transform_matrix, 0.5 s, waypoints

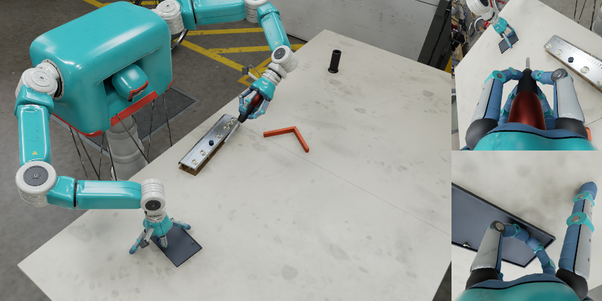R 494 -271 -1, 1 -1 -100, -92 39 -1, 0, tips 0 -6 108, 91 0 113, 0 6 108, -92 0 112. L 488 158 223, -12 -78 -62, -99 5 12, 22, tips 0 19 121, 18 0 122, 0 -17 121, -18 0 121. Base. Camera 1098 -713 1091, -45 56 -70, 78 63 0
right matrix: -0.390 -0.921 0.006 0.494 -0.921 0.390 -0.005 -0.271 0.002 -0.008 -1.000 -0.001; gripper: 0.000; thumb: 0.000 -0.006 0.108; index: 0.091 0.000 0.113; middle: 0.000 0.006 0.108; ring: -0.092 0.000 0.112
left matrix: 0.064 -0.991 -0.120 0.488 -0.624 0.054 -0.779 0.158 0.779 0.124 -0.615 0.223; gripper: 0.022; thumb: 0.000 0.019 0.121; index: 0.018 0.000 0.122; middle: 0.000 -0.017 0.121; ring: -0.018 0.000 0.121
base: 0.000 0.000 0.000

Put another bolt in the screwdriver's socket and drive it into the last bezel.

right matrix: -0.392 -0.920 -0.003 0.491 -0.920 0.392 -0.001 -0.276 0.002 0.002 -1.000 -0.001; thumb: 0.000 0.000 0.105; index: 0.084 0.000 0.118; middle: 0.000 -0.004 0.102; ring: -0.087 0.000 0.116
left matrix: 0.064 -0.991 -0.121 0.489 -0.626 0.054 -0.778 0.157 0.777 0.126 -0.617 0.223; gripper: 0.008; thumb: 0.000 -0.002 0.108; index: -0.014 0.001 0.100; middle: 0.000 0.015 0.099; ring: 0.014 0.001 0.099
